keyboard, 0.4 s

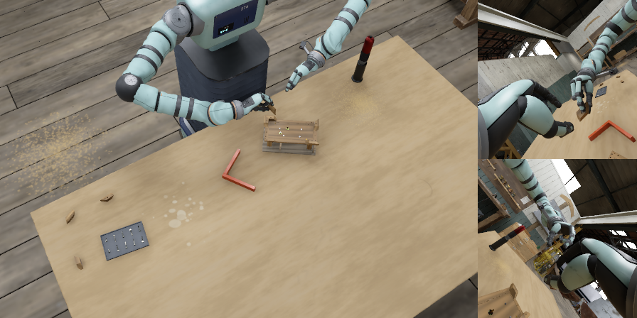R 106 1263 978, 71 68 17, 62 -72 31, 3, tips 14 28 104, 14 49 105, 6 38 52. L 175 1216 1022, -49 77 -41, 40 61 68, 19, tips 13 -17 105, 13 -61 105, 6 -36 62. Base. Camera 1492, 0 86 52, 100 0 0

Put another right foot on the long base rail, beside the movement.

R> d32 r21 w35 q9 l4 x3 L> d1 x1
